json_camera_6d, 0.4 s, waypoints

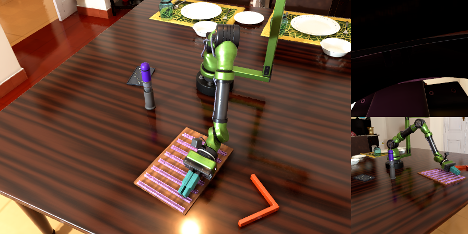R 27 228 905, -53 78 -32, 81 37 -45, 5. Camera 819, -4 -74 -68
{"arm": {"position": [0.027, 0.228, 0.905], "rotation": [0.236, 0.505, 0.830, 0.812, 0.366, -0.454], "gripper": 0.005}}

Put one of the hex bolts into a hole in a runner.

{"arm": {"position": [0.027, 0.230, 0.906], "rotation": [0.236, 0.505, 0.830, 0.813, 0.366, -0.453], "gripper": 0.005}}
